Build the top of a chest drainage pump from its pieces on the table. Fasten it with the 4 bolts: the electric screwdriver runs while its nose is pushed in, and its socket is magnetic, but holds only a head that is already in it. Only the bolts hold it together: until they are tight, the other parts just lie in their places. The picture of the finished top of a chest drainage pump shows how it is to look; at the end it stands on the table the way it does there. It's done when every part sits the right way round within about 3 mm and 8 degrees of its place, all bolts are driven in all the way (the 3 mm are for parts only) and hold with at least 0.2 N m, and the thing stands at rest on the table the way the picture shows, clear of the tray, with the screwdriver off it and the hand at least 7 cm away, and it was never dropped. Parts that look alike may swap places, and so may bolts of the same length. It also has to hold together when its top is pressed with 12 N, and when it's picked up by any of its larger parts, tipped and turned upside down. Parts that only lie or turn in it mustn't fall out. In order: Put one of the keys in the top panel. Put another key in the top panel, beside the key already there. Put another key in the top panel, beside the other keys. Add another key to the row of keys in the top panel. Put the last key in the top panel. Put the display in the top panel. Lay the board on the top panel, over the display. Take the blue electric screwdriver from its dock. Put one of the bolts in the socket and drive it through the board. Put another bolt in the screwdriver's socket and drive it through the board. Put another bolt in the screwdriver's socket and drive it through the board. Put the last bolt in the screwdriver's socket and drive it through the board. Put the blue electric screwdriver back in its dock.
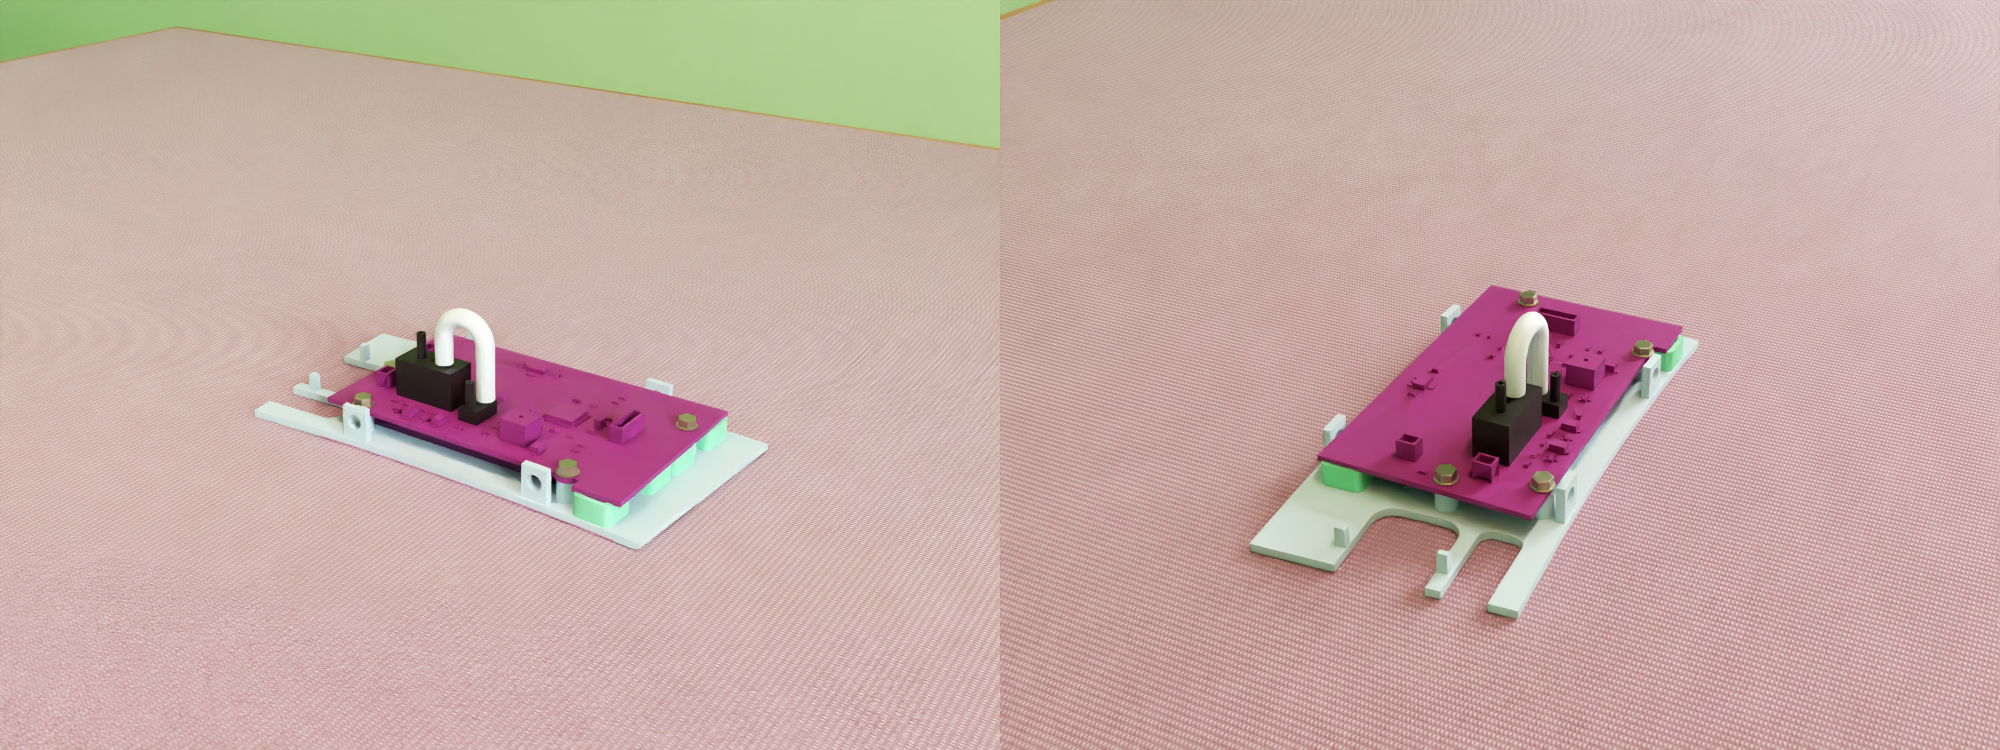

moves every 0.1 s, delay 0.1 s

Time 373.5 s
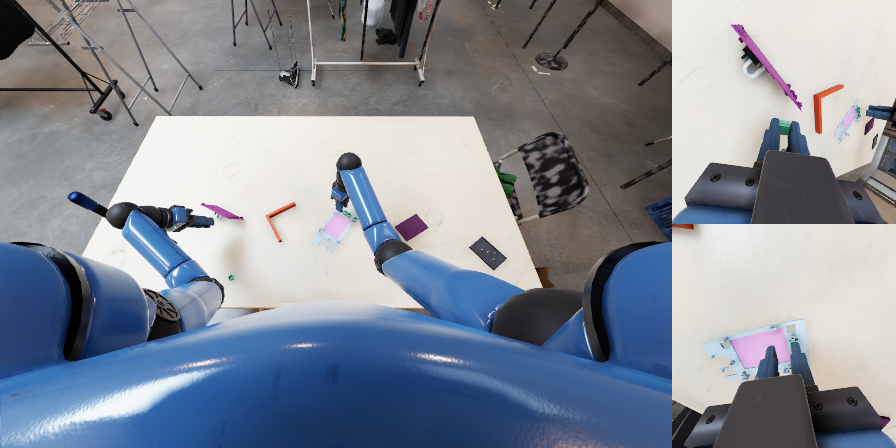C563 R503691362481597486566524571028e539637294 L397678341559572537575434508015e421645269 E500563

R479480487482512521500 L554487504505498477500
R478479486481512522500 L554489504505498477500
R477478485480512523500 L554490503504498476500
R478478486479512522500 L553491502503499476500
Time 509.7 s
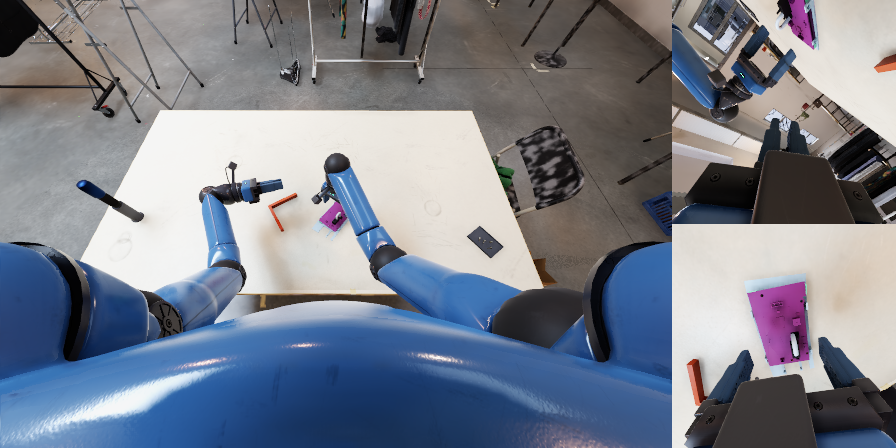C563 R502686362500600499579500439094e535639290 L453663371594510531469553578014e431644281 E500563

R500491500
R500497500
hold
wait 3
B502502500
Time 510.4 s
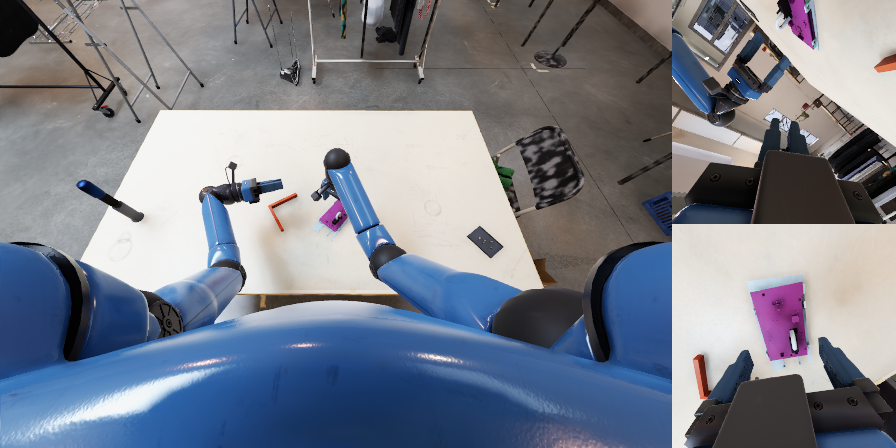C563 R502684362500600499579499439094e535639290 L453663371594510531468553578014e431644281 E500563

B507507500
B515513500
B522519500
R498501503500500499500 B527523500
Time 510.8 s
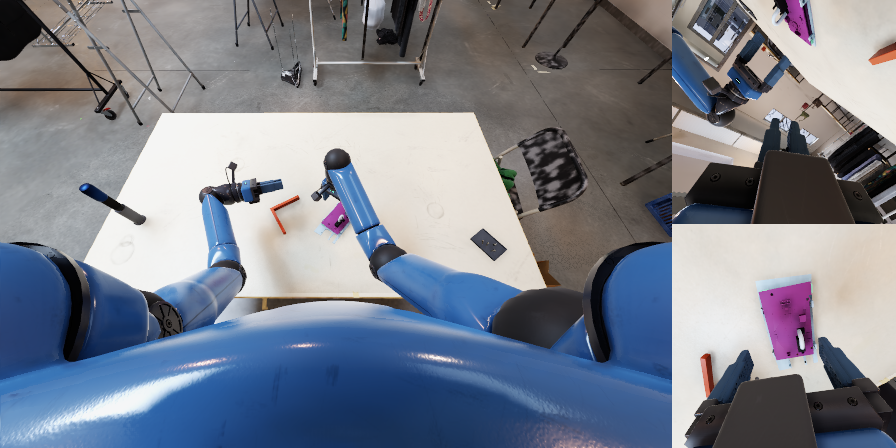C563 R501683362500600500579500439094e534639292 L452662371594510531468553579014e430644282 E500563

R498501502 B528524500
B527523500
B524520500
B518515500
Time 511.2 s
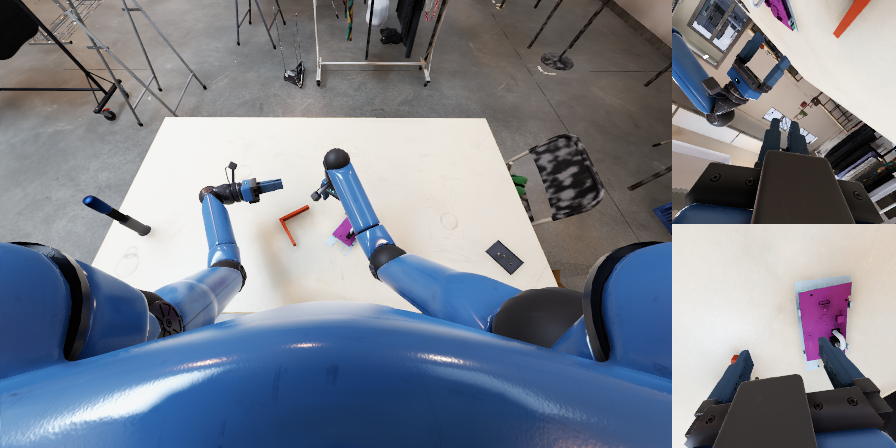C563 R502684361501600499579499439094e536639290 L453663371595510531469554578014e432643281 E500563

B511509500
hold
hold
hold
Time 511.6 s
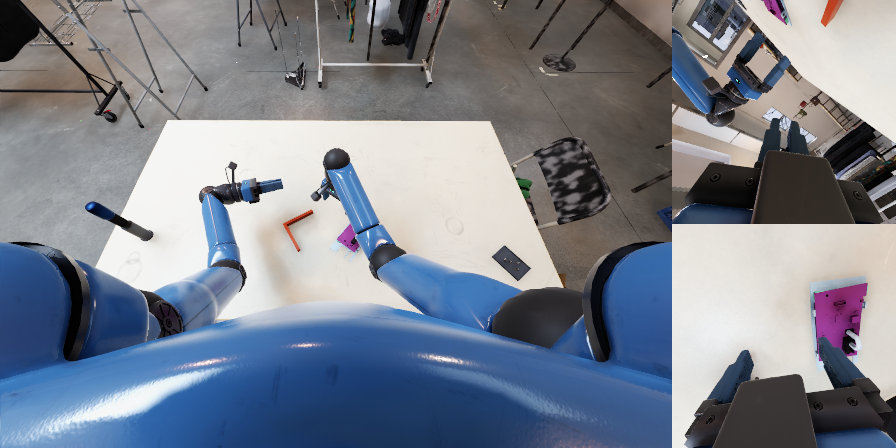C563 R502684361501600499579499439094e535639290 L453663371595510531469554578014e431643281 E500563

hold
hold
hold
hold
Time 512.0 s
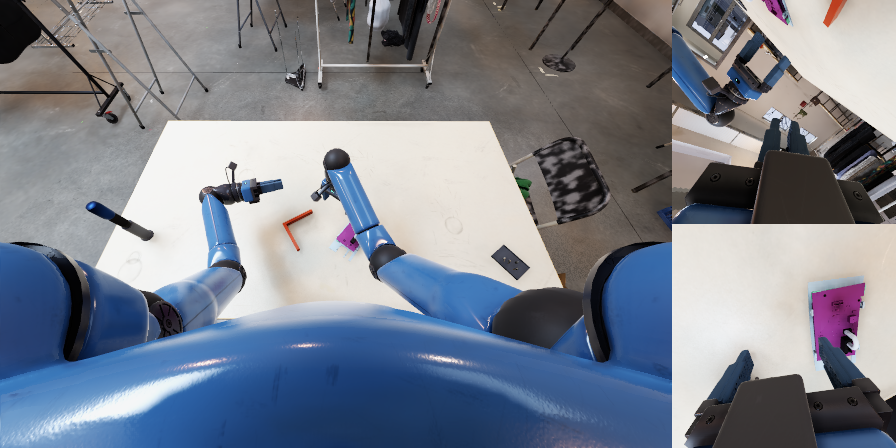C563 R502683362501600500579499439094e535639290 L453663371594510531468554578014e431644281 E500563

hold
hold
hold
hold
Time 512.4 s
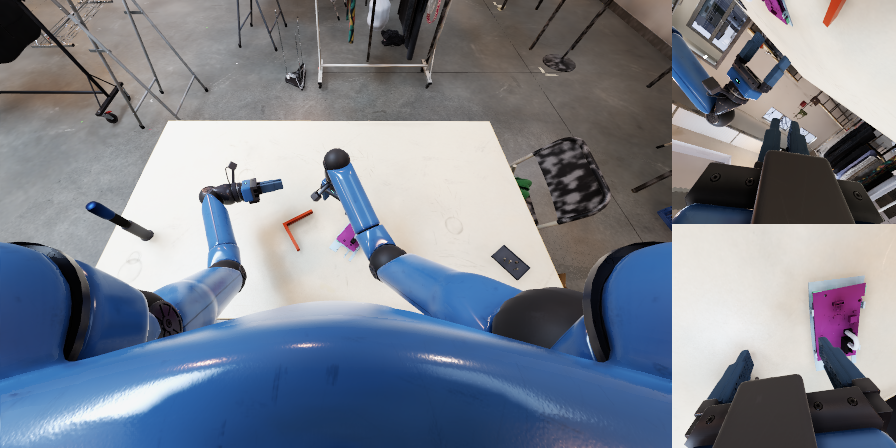C563 R501683362501600500579499439094e535639290 L453663371594510531468553578014e431644282 E500563

hold
hold
hold
hold
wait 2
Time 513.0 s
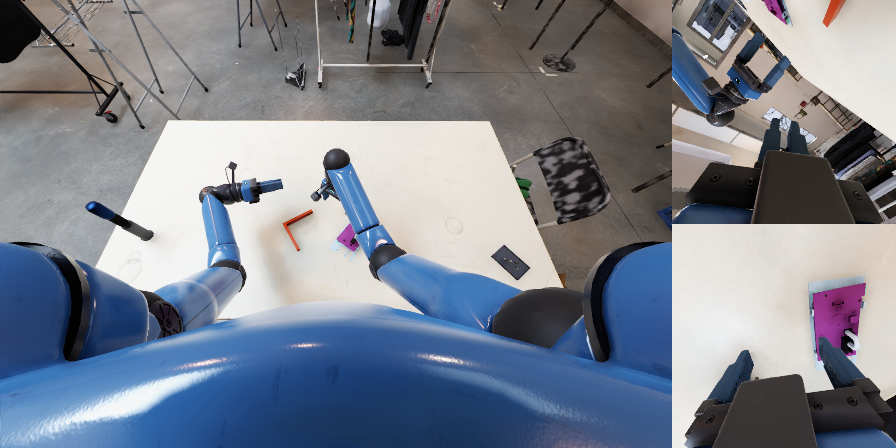C563 R502683362501600500579499439094e535639290 L453663371594510531468553578014e431644281 E500563

hold
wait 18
R503500499 L497500499500499502500
R510500497 L492501498501498505500
R520501495500501500500 L484502496503496511500
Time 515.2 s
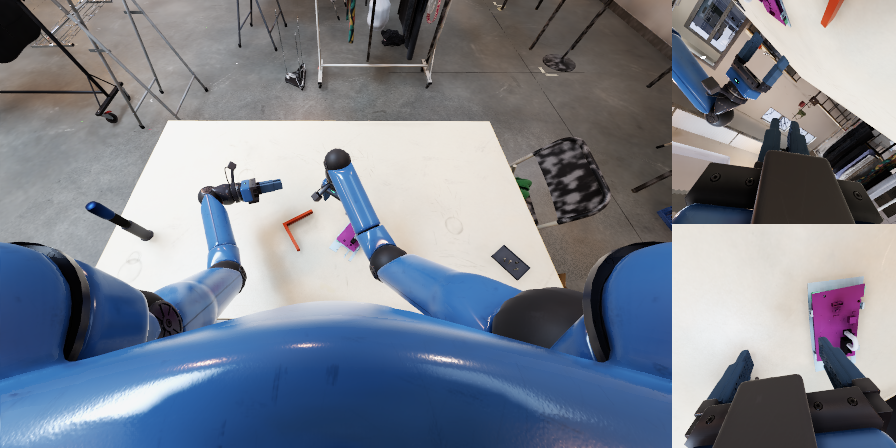C563 R504683361501600500579499439094e536639289 L451663370594513533465552578014e431644280 E500563

R532501492500502500500 L472504493505494518500
R541502489500502500460 L463505491506492523540
R546502488500502500460 L458505489506492527540
R549502488500502500460 L455505489506493529540
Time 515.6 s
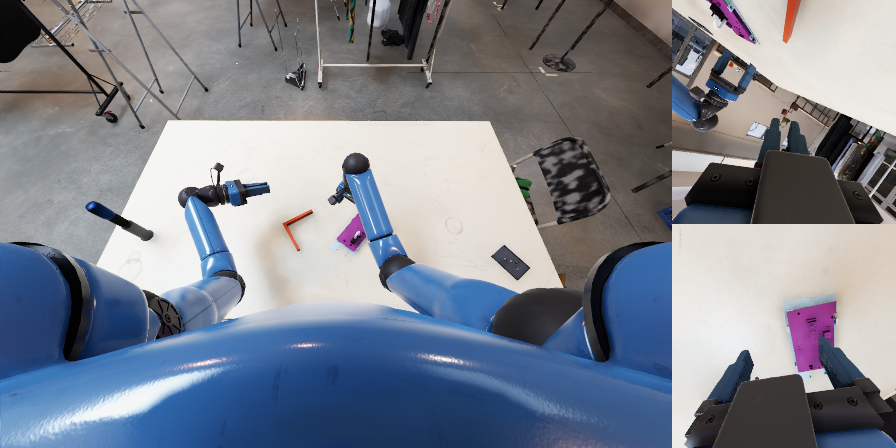C563 R520684357500600500577500437094e544644283 L436665367580540545443530577014e431647273 E500563

R550503487500502500500 L454506490506494530540
R550504486500503500460 L454507490505495530538
R551504487500503499460 L454506489504496531500
R551503488500502499460 L454505488504498531500
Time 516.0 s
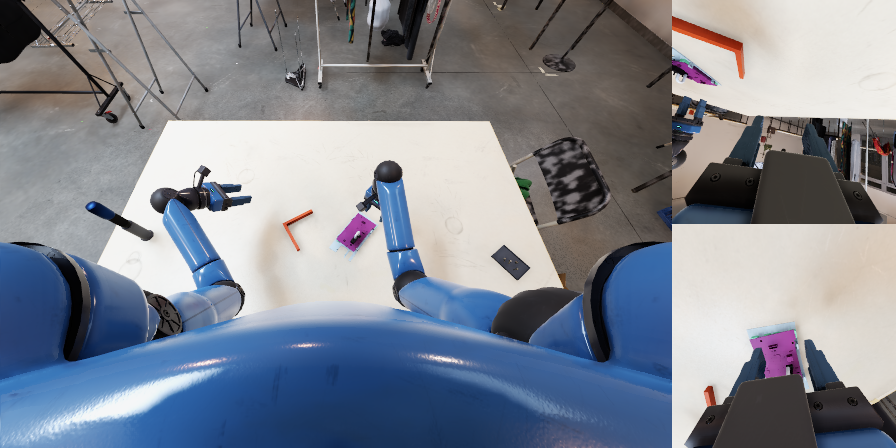C563 R543686352500600500575500434054e552648274 L415668361551567554431494572066e431648268 E500563

R550503488500502500460 L455504488503499531500
R549503488500502500462 L454504488501500532500
R549503487500502499500 L454504488500501532500
R550502487500503499500 L454503489499501531500
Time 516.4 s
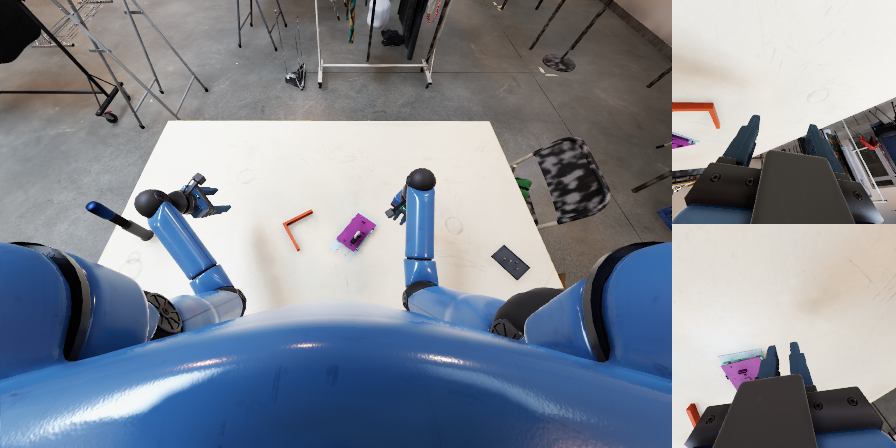C563 R565687346499600500573501431008e558650269 L394669356514582556443461572066e432649265 E500563

R550502487499503499500 L453502488498502531500
R550502487499502499500 L453501487497503531500
R550503487499502499500 L454500487495504531500
R550503488500502500500 L455500488493504531500
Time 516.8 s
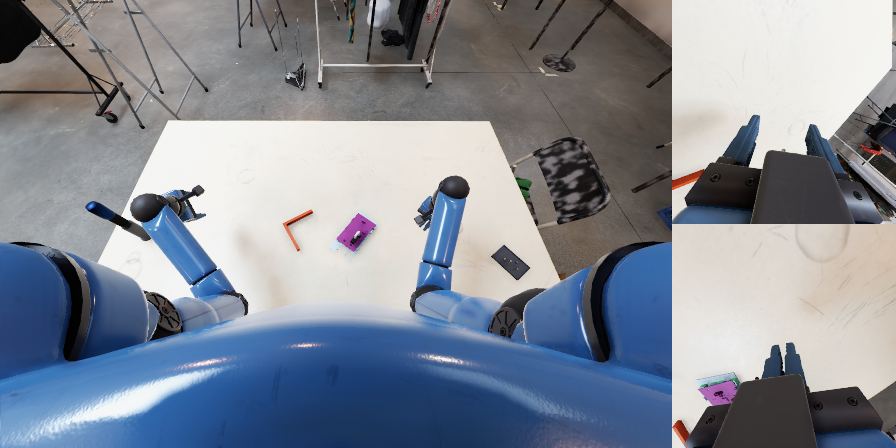C563 R588688340499600499570500429008e563650267 L374670350478583552469444577066e434650262 E500563

R549503488500502500500 L456500489492504531500
R549502487500503499500 L457500489491505530500
R551502486 L458498488490505530500
R551501487500502499500 L457497487489505530500
